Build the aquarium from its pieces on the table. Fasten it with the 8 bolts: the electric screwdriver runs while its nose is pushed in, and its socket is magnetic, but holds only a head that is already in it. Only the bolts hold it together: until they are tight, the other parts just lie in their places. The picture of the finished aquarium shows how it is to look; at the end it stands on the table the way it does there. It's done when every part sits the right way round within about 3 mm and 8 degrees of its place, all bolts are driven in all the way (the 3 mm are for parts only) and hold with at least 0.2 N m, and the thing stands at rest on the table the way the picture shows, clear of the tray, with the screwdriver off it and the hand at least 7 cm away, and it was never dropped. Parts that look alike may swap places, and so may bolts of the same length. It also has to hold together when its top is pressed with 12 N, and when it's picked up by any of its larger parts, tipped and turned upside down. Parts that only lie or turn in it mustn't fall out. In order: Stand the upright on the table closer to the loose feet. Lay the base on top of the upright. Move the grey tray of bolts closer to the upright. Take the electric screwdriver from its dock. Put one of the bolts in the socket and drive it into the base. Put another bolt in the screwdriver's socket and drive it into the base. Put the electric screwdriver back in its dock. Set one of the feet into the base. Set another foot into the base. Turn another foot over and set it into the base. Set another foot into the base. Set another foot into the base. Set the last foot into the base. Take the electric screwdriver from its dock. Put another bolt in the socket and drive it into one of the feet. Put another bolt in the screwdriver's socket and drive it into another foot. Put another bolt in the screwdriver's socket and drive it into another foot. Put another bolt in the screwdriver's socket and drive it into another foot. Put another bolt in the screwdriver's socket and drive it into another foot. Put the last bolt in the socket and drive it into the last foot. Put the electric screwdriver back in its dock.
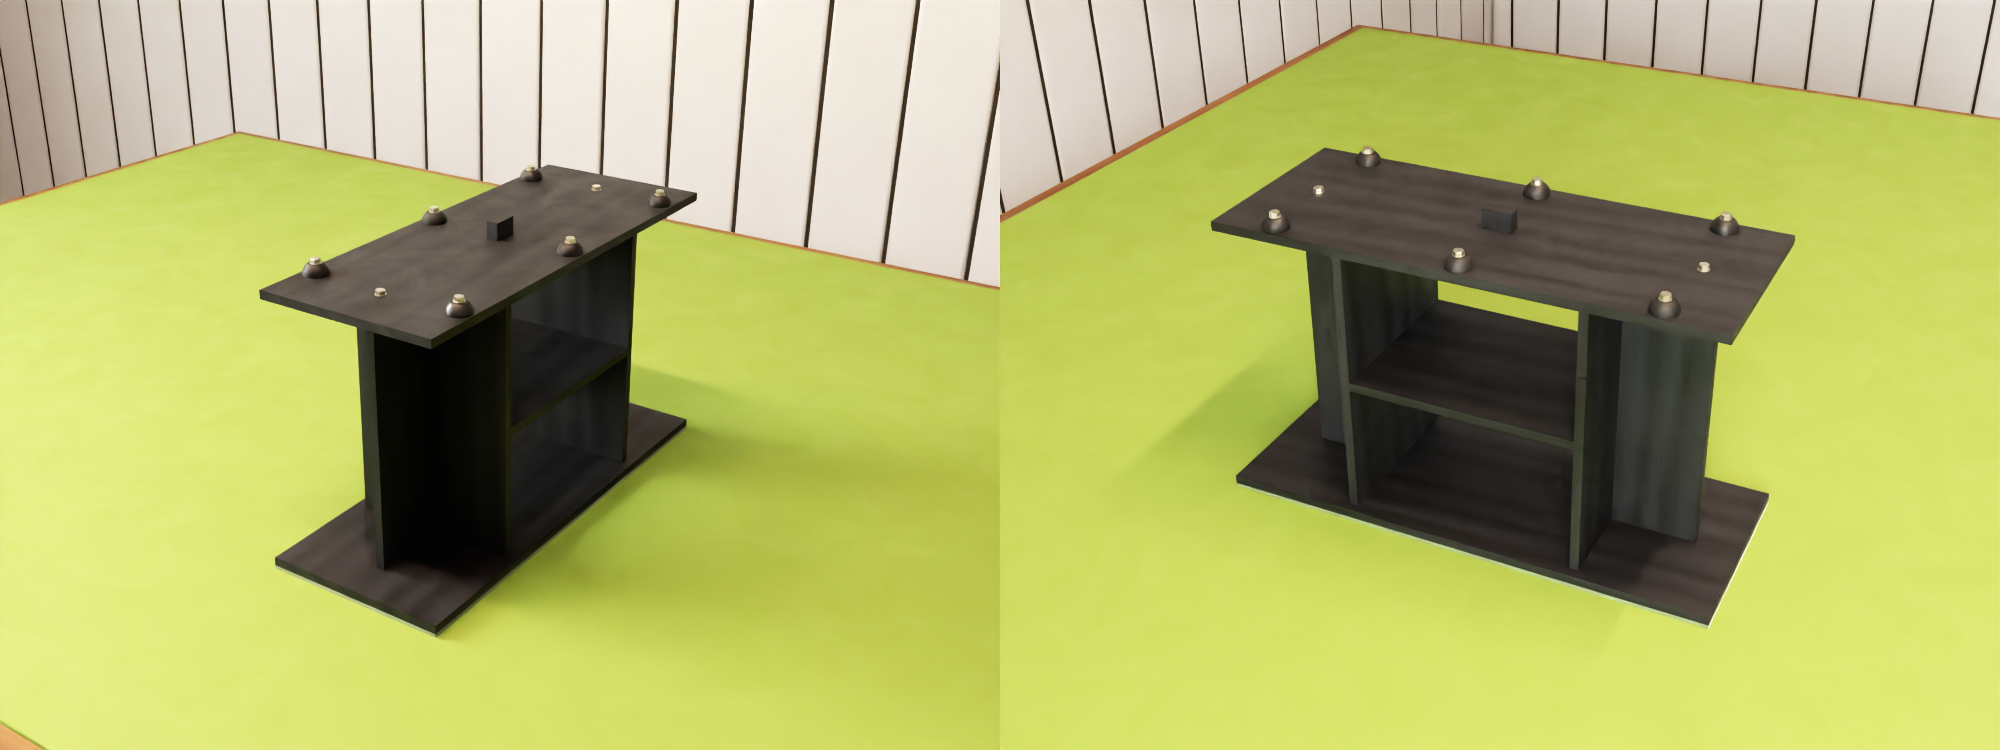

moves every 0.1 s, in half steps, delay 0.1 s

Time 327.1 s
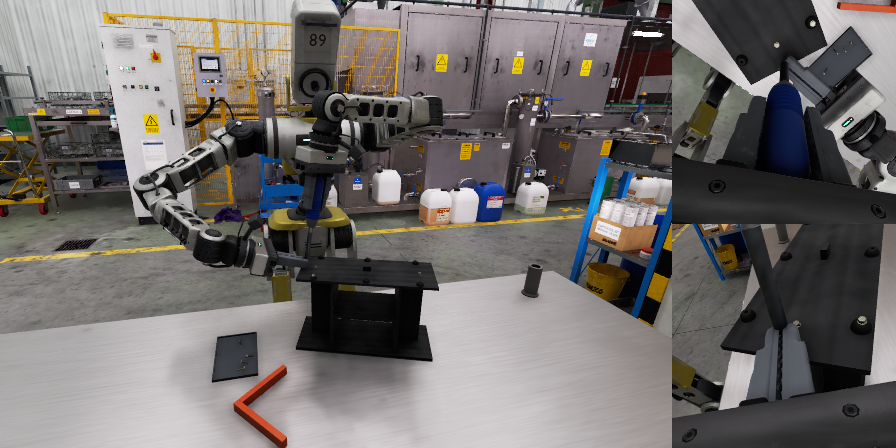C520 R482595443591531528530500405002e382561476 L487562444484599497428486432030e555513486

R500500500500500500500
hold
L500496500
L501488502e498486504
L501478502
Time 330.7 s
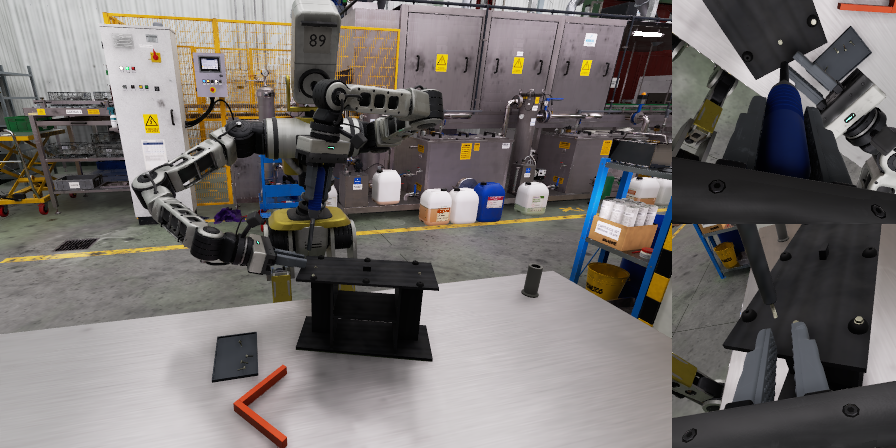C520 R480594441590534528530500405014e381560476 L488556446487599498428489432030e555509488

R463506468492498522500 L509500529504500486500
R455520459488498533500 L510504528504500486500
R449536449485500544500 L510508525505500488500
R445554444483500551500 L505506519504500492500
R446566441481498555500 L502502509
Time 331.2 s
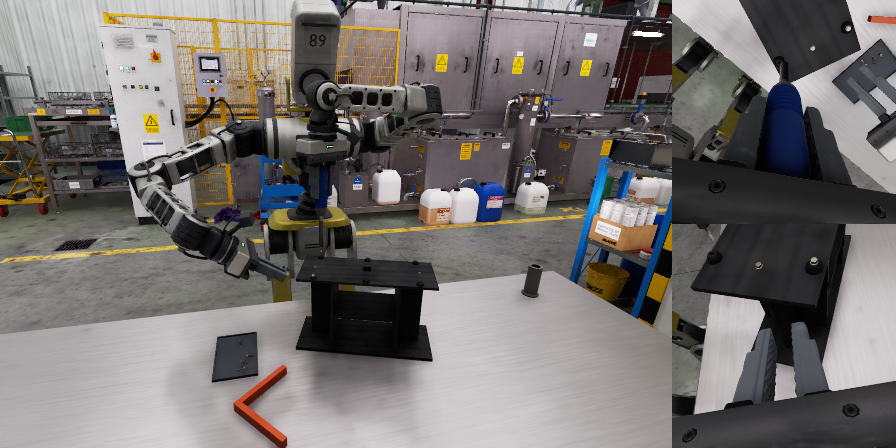C520 R467602429573565523531499405014e383552472 L491558453499600502427500431030e554507488

R447576443481498558500
R448582447481498558500
R449586451481498558500e548488470
R454584455481498555500
R461574460483498551500
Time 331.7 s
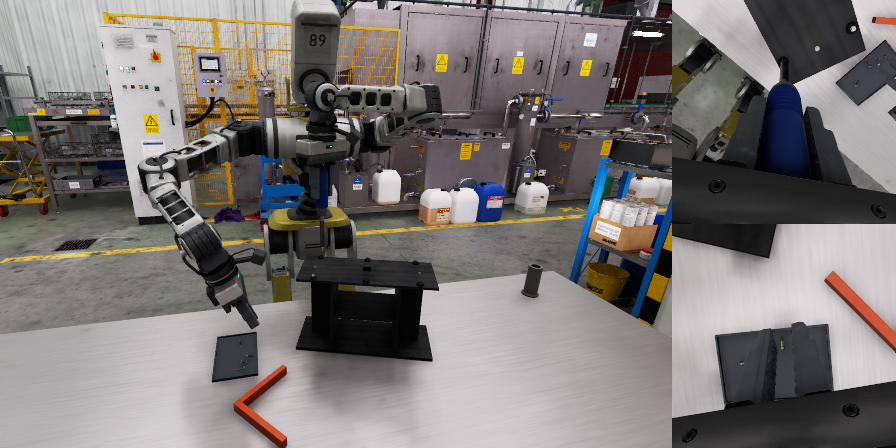C520 R453624415528596509533500406014e395549464 L491558453499600502427501431030e554507488

R467562467485498544500
R475546474488498533500
R484532484492498522500
R491520492495498512500
hold
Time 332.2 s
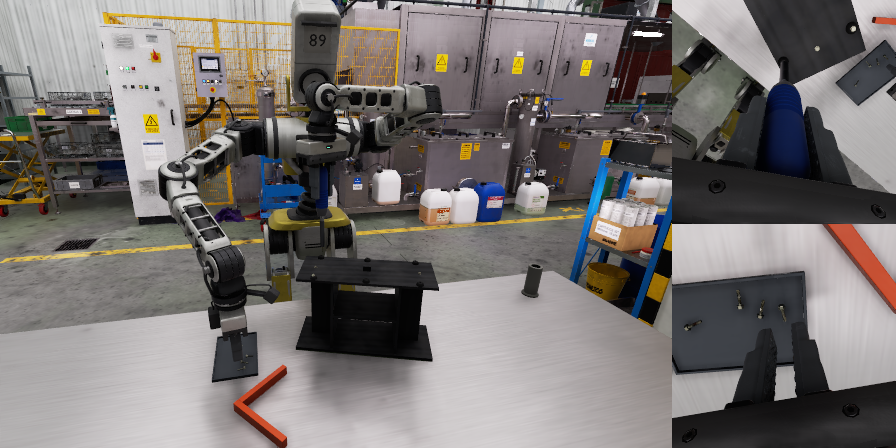C520 R447635408500600500535500406014e406552461 L491558453499600502427501432030e554507488

hold
R500500500
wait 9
R500502500 L498500501
R500508500 L497502503
R501514502500498500494 L495506504
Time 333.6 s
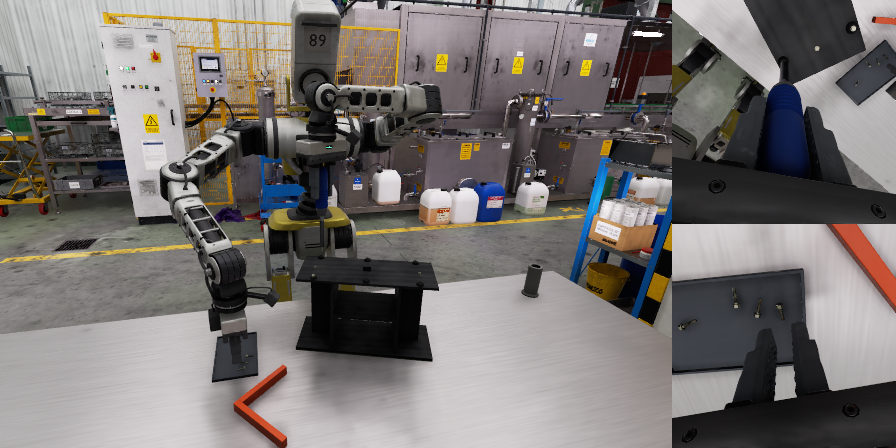C520 R446636408500600500535500406014e406552461 L491558454499600502427501432030e554507488

R501520502 L497508505
R500522500500498500500 L497508505
R500520500 L498508501
R501518502 L498506501
R501516502
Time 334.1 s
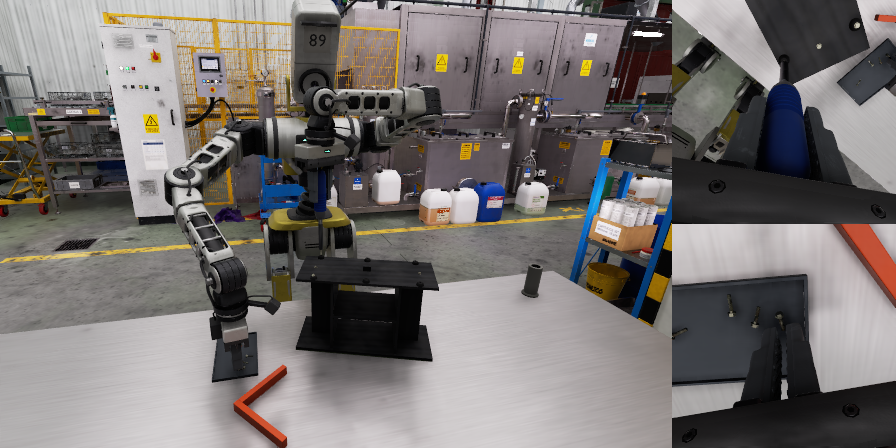C520 R447642409500600500537500407006e408555461 L490561454499600502427501431030e554508488

R500512500 L500500500
R500508500
R500506500 L500502500
R500504500 L500506500
L500506500
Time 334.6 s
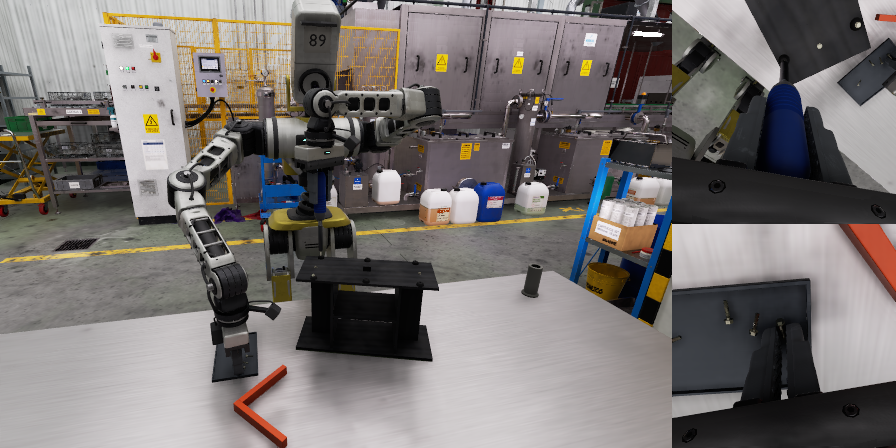C520 R447644409500600500537500407006e409557461 L490561454499600502427501432030e554508488

R500502500
hold
hold
R500500500500500500493
hold
hold
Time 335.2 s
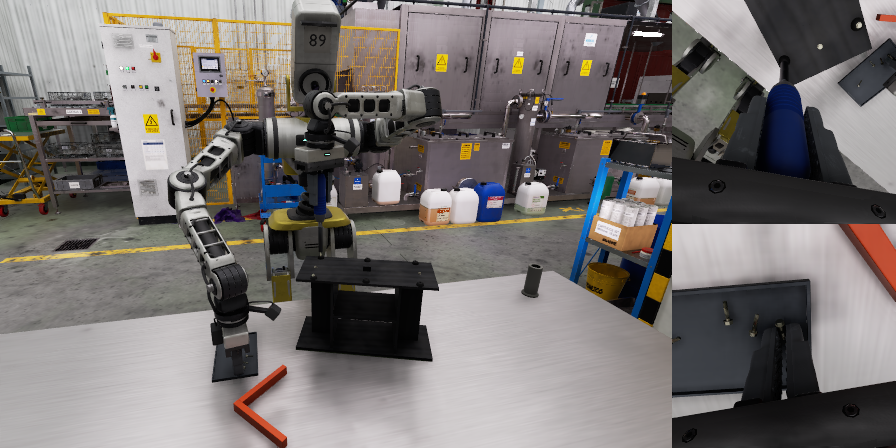C520 R447644409500600500537500407001e409557461 L490562454499600502427501431030e554508488

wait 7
L501500502
L501502502
L501504502
hold
L500502500
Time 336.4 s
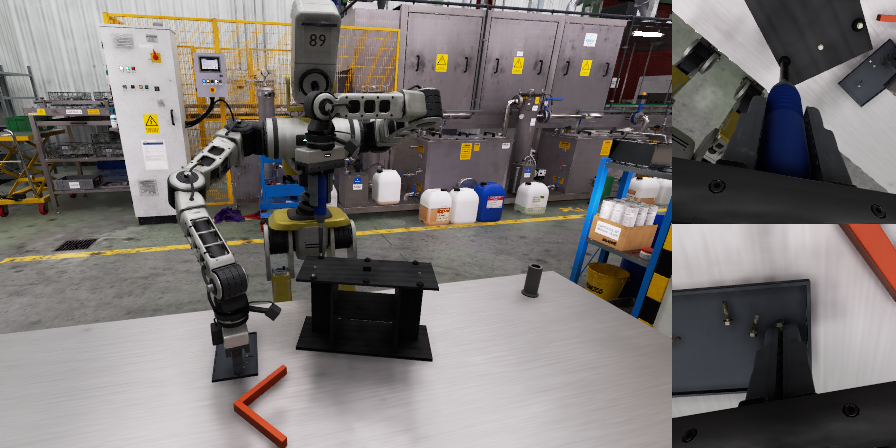C520 R447644408500600500537500407002e409557461 L490563455499600502427501431030e554509488

L500504500
hold
hold
L500502500
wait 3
L498502501
L496502501
hold
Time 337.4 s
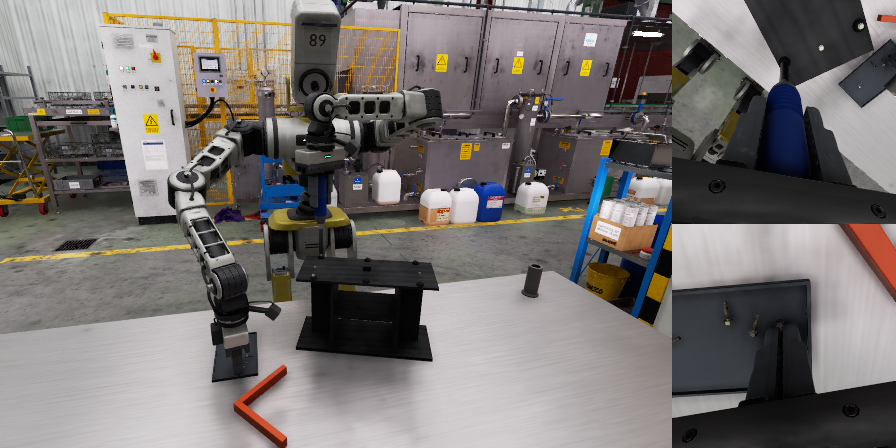C520 R447644409500600500537500407002e409557461 L490563455499600502427501431030e554509487

L497500500
L500500500
hold
hold
hold
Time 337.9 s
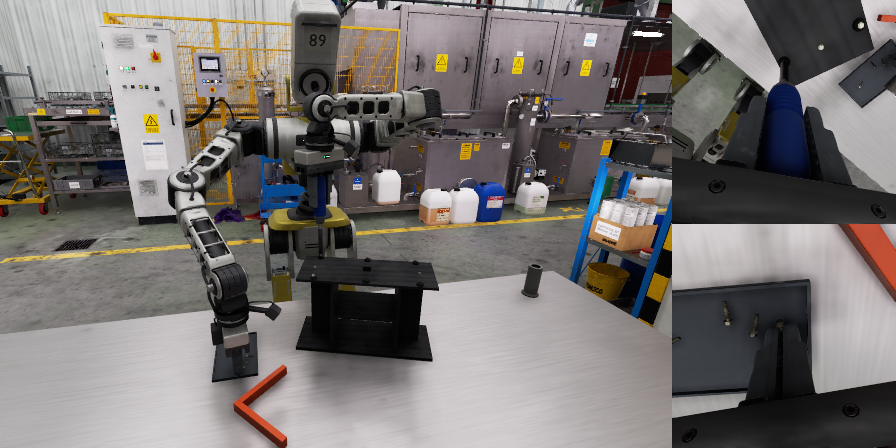C520 R447644408500600500537500407002e409557461 L490563455500600502427501431030e554509487

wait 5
R500494500 L500502500
R501484502e495484497 L500504500
R504472502502500496500 L500508500500500500500
R507458505504500489500 L500510500
R510440509507500481500 L500510500
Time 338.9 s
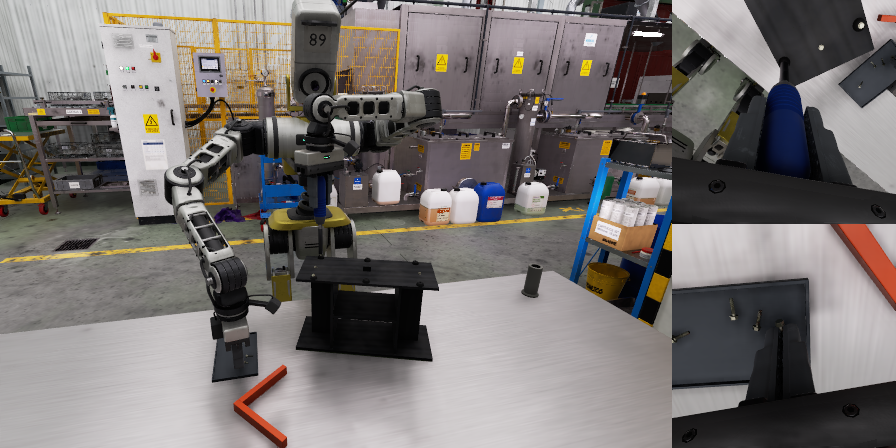C520 R447638409504600501536500407002e406553461 L490564455500600501427501432030e554509487

R516424513508502472500 L500510500
R523414518513502463500
R529408523517502455500e449478517 L500510500
R537408529517502449500
R545412538519502448500
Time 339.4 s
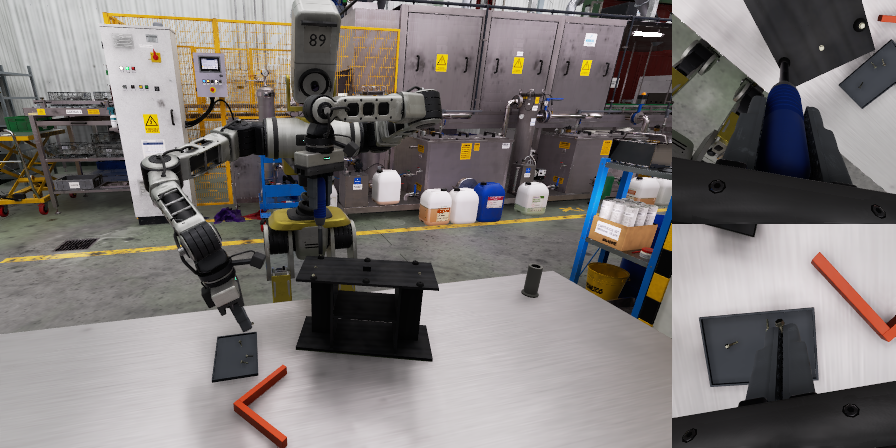C520 R454615415540591512534498406002e392547465 L490564455500600501427501431030e554510487

R552422547521502446500
R560434557521502446500
R566446567521504446500 L502510499
R569456570519502448500
R563466567518502453500e484532524
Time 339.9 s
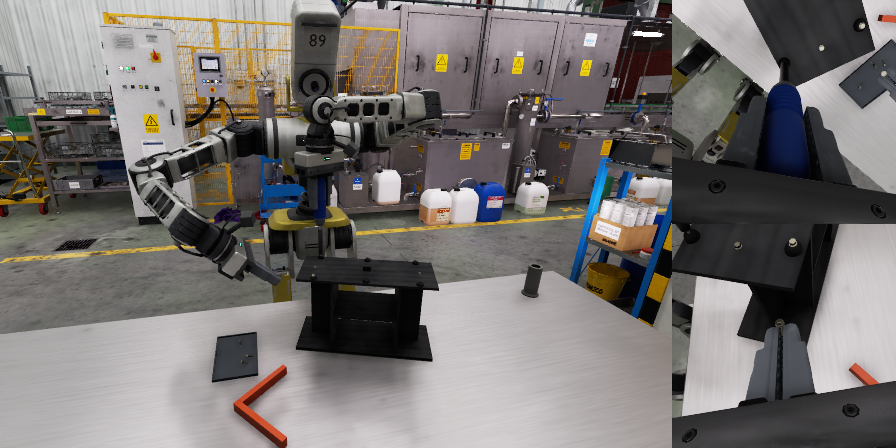C520 R471597431578558524531498405002e383553473 L490564455499600501427501431030e554510487

R556476558516502460500
R543484545512500467500 L500510500
R531494531509500477500
R518504516505500488500
R509512508502500493500
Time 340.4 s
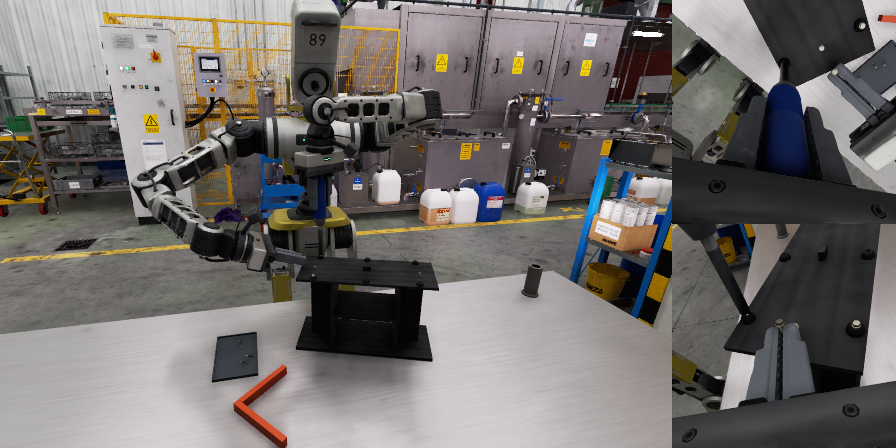C520 R482593442590532529530500405002e382561476 L490565455500600501427501431030e554510487

R503514503
R501512502 L500510500
R500510500
hold
R499506498
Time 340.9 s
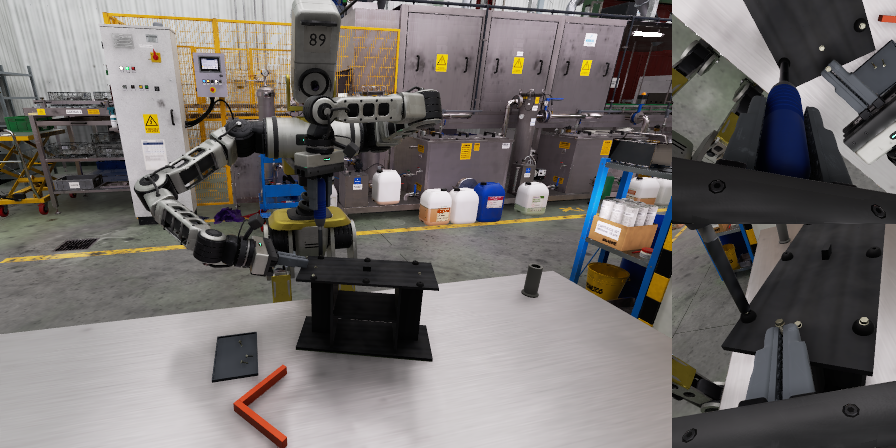C520 R482595443591530529530500405002e383562477 L490565455500600501427500431030e554510487

hold
hold
L500510500
hold
hold
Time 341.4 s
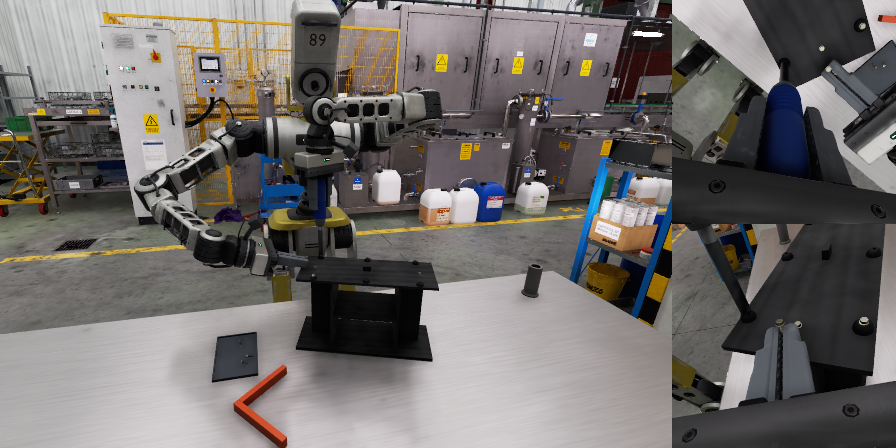C520 R482595443591530529530500405002e383562477 L490565455500600501427500431030e554510487

hold
L502510499
hold
hold
L500510500
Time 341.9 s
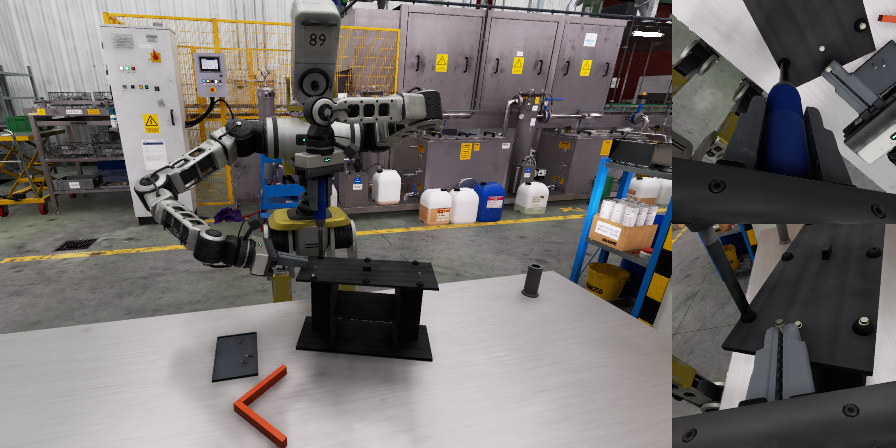C520 R482595443591530529530500405002e383562477 L490565455499600501427500431030e554510487

hold
hold
hold
hold
L500510500
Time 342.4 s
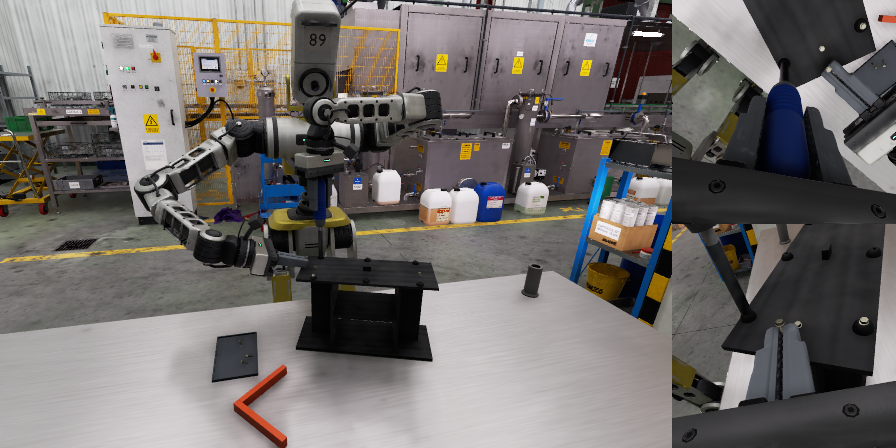C520 R482595443591530529530500405002e383562477 L490565455500600501427500431030e554510487

hold
hold
hold
hold
hold
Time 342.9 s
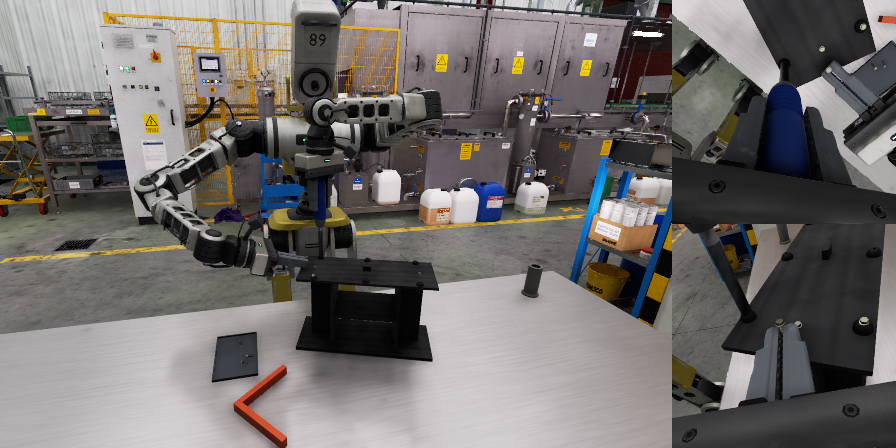C520 R482595443591530529530500405002e383562477 L490565455500600501427500431030e554510487

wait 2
L500506500
L500502500
L500498500
L500498500
hold
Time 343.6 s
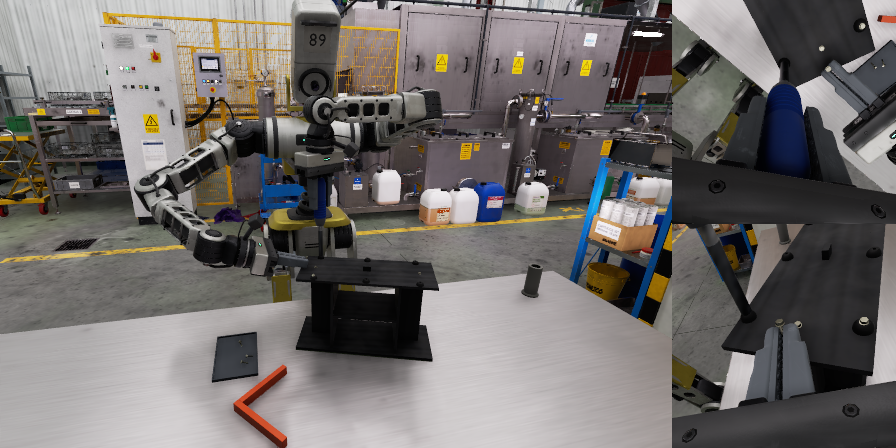C520 R482595443591530529530500405002e383563477 L490565455500600501427500431030e554510487

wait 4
L500500500
L500496500
L500488500
L500476500
L499468498e495482507
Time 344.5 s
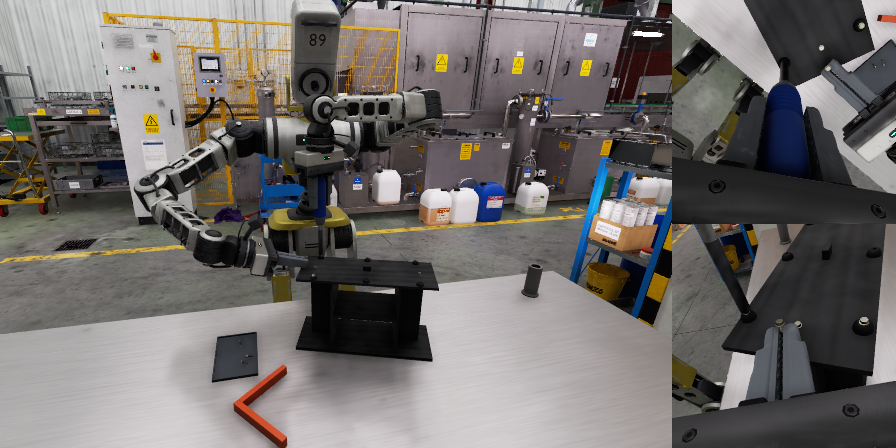C520 R482595443591530529530500405002e383562477 L490562455499600502427501432030e554509487

L501468494500500503500
L501468486498500504500
L501472476496500508500
L499482467496500514500
L501492463496500514500
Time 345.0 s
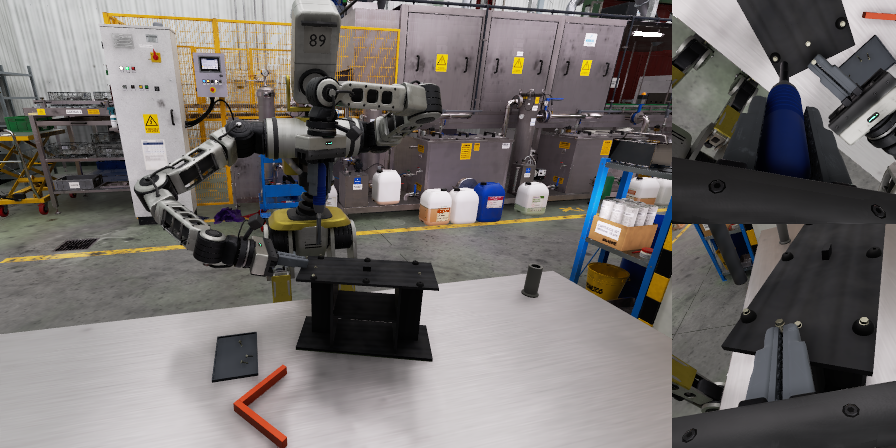C520 R482595443591530529530500405002e383563477 L490555450493600500427494432030e554507488

L500496466495500512500
L500500474496500511500
L500502482496500508500
L499500490498500504500
hold
